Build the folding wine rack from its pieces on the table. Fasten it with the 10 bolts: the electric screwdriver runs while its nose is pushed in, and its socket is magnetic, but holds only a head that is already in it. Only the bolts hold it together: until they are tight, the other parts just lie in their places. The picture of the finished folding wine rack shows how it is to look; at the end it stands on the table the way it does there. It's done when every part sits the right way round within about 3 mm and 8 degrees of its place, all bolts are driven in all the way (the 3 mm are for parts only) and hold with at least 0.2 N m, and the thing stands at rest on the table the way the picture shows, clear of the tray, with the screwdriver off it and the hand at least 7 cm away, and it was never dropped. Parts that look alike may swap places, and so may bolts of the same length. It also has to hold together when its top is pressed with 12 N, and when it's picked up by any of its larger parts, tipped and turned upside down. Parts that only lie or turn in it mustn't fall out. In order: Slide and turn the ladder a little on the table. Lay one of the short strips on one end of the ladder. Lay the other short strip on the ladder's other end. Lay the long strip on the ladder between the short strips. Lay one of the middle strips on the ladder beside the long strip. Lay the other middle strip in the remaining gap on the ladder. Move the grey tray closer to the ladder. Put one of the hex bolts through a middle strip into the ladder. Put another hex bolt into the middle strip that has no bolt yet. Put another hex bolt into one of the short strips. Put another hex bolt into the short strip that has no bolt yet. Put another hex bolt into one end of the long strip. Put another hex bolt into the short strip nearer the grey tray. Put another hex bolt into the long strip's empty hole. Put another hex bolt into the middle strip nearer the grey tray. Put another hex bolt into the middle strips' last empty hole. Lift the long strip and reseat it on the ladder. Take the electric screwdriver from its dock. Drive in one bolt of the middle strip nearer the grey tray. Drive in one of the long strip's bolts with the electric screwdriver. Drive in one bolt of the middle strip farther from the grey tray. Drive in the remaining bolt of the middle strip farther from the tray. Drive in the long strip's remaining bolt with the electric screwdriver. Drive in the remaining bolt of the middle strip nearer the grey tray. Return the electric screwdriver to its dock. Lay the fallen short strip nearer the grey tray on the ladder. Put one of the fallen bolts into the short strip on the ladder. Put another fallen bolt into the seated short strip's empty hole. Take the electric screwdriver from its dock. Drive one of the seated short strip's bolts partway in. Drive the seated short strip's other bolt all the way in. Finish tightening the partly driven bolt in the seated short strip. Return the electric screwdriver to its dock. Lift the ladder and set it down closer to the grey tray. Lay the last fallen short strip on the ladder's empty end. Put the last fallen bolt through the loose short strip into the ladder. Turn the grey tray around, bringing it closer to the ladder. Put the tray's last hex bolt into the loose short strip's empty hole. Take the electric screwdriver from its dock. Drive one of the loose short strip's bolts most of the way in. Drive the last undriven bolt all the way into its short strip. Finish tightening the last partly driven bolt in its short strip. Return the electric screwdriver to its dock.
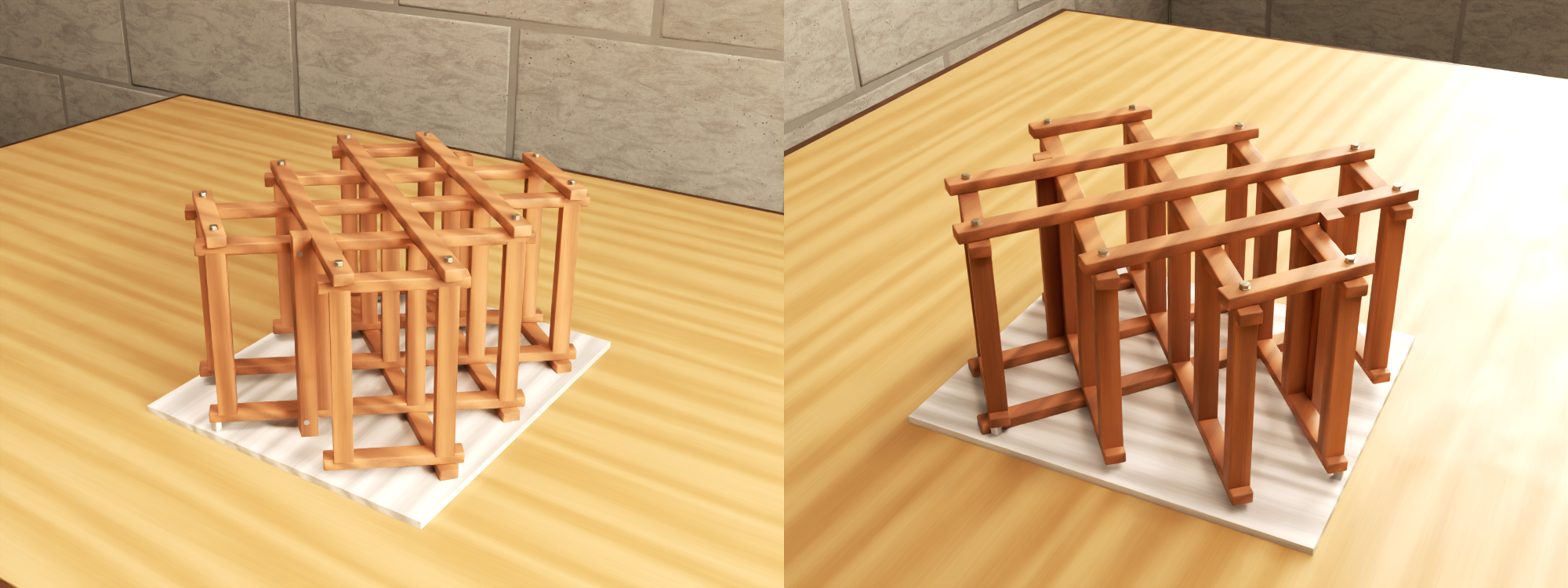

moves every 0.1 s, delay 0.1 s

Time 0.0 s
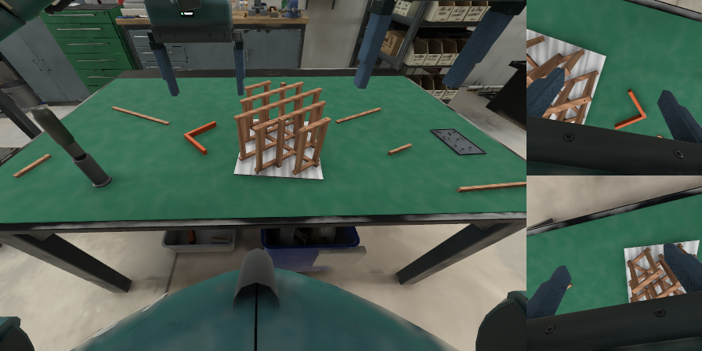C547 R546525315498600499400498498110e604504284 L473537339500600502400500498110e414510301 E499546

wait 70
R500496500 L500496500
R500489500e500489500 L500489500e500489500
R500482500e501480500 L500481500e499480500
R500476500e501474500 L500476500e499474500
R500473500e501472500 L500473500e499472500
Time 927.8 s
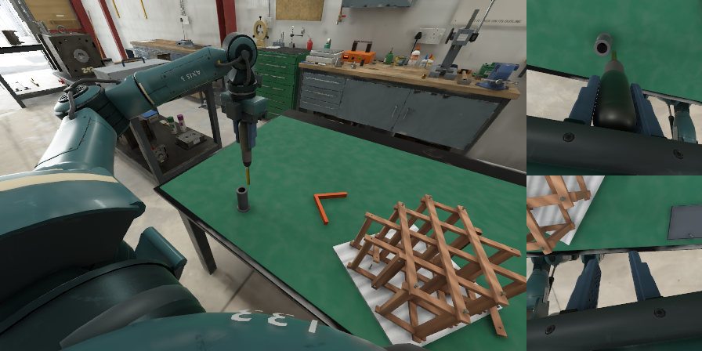C541 R610576256501600500589499454034e619519181 L487568366500600499580500439034e421536336 E537540

L505496497
hold
hold
hold
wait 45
L502498497
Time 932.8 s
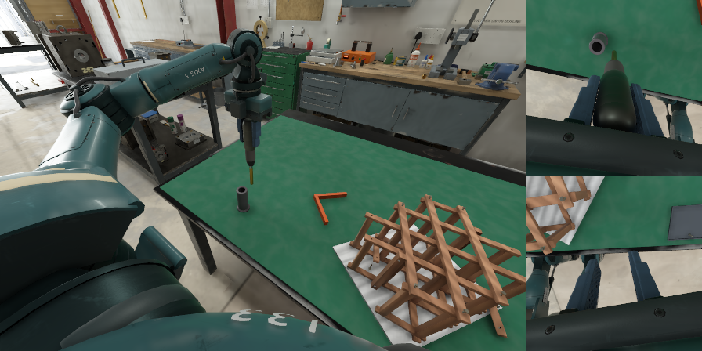C541 R610576256501600500589499454034e619519181 L489567365500600499580500440034e423535337 E537540

L506497494500499500500e503495501
L515495487500498500500
L524493479500498500500
L531490471500497500500
L535489468500496500500
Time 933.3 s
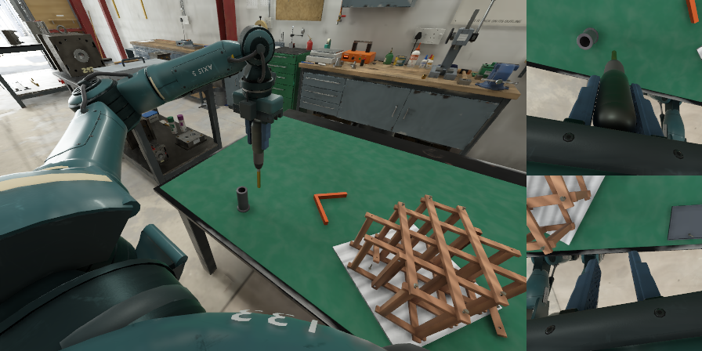C541 R610576256501600500589499454034e619519181 L495566359500600499581500441034e426533338 E537540

L537489466500496500500
L538489466500496500500e531482506
L538489466499495500500e531478503
L536489466499495500500
L537489465500496500500
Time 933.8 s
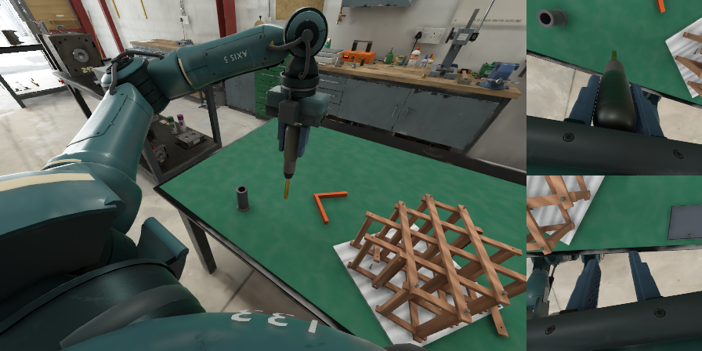C541 R610575256501600500589499454034e619519181 L514560342500600499585500448034e442526342 E537540

L538488466500496499500
L538489466500496499500
L536489467500496500500
L537489467500496500500
L537489467500496499500
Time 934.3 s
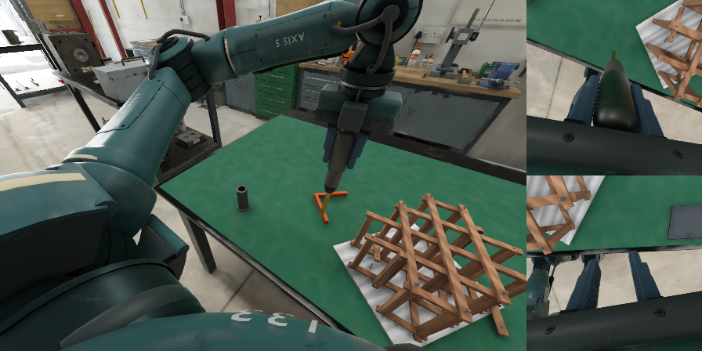C541 R610575256501600500589499454034e619518181 L535553321500600499589500455034e463519341 E537540

L535490468500496499500e538485487
L531491471500496500500
L523493479500497500500
L515496487
L507497494
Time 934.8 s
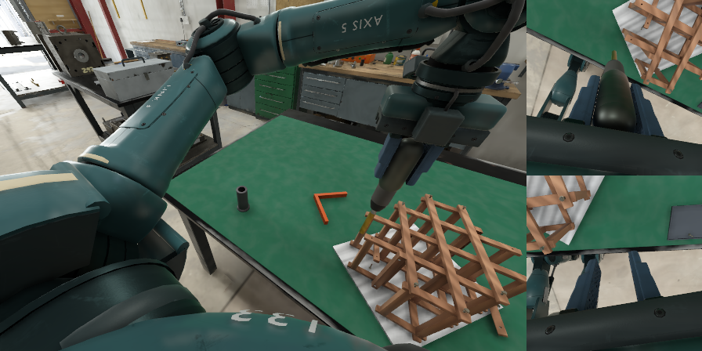C541 R610576256501600500589499454034e619519182 L551550307500600499592500461034e482513334 E537540

hold
hold
hold
L500500500500499500500
hold
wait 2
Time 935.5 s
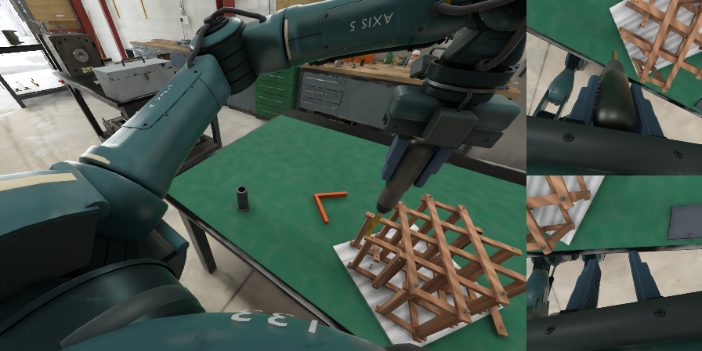C541 R610575256501600500589499454034e619519181 L552549306500600499593499462034e484513333 E537540

B501499499
B503494493
L500499500 B507487484
B512480475
B515473467
L501499500 B518468462
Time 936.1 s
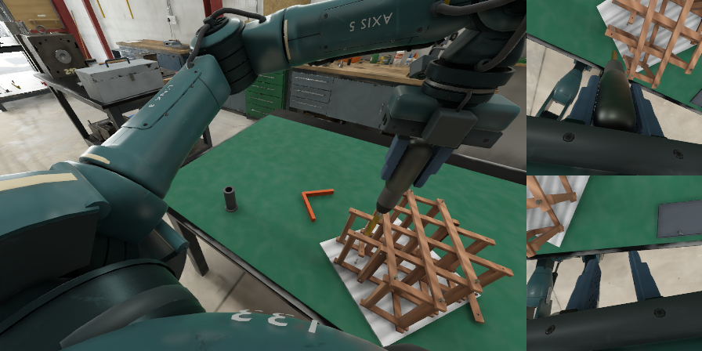C541 R610575256501600500589499454034e618519183 L552549306500600499592499462034e482513333 E537540

B519466458
B519466458
B518467459
B516470463
B513475470
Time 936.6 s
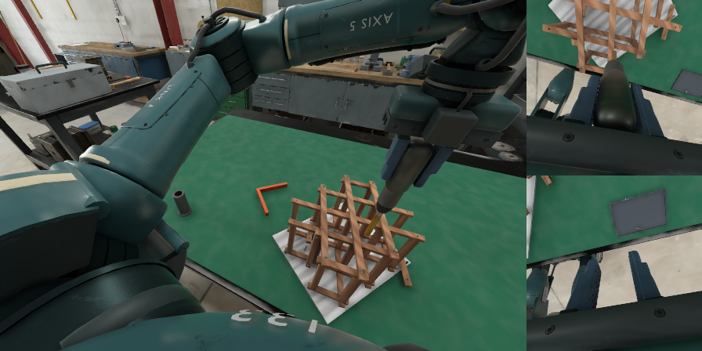C541 R610576256501600500589499454034e617519183 L552549306500600499593499462034e481513333 E537540

B510482477
B506489486
hold
hold
hold
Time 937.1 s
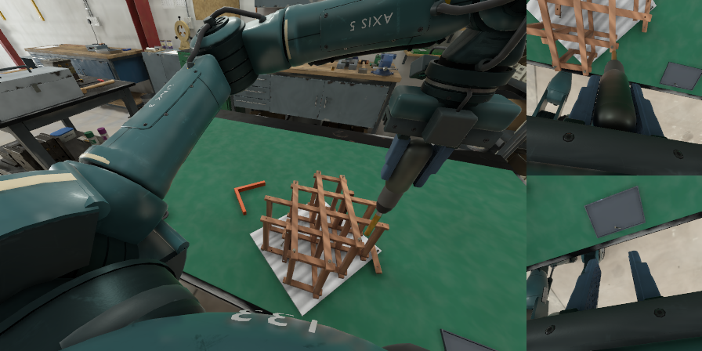C541 R610576256501600500589499454034e619519181 L552549306500600499593499462034e484512333 E537540

hold
hold
hold
hold
hold
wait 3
